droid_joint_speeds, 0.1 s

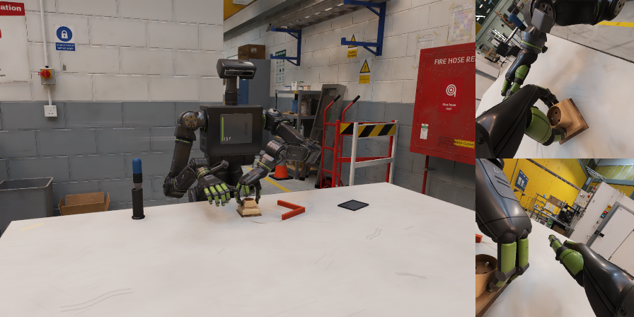R joints 6 16 -4 121 13 -59 18, 522 -200 55, 46 19 -86, 88 -4 46, 0, tips 65 96 80, 23 81 105, 5 84 111, -14 79 106, -31 68 91. L joints 67 11 -69 79 83 -69 -38, 472 -84 49, 5 1 -100, 11 99 1, 46, tips 15 -16 125, 24 -78 125, 7 -77 125, -10 -42 58, -21 -41 53. Torso joints 324. Base. Camera 1666 -576 468, -92 34 -19, 35 94 1

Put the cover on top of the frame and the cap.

[0.00, 0.00, 0.00, 0.00, 0.00, 0.00, 0.00, 1.00, 0.000, 0.000, 0.000, 0.000, 0.000, 0.000, 0.000, 0.000, 0.000, 0.000, 0.000, 0.000, 0.000, 0.000, 0.000, -0.02, 0.00, -0.01, -0.01, -0.01, 0.01, -0.01, 0.67, -0.004, 0.010, -0.005, 0.000, 0.000, 0.000, 0.000, 0.000, 0.000, 0.000, 0.000, 0.000, 0.000, 0.000, 0.000, 0.000, 0.000, 0.000, 0.00]
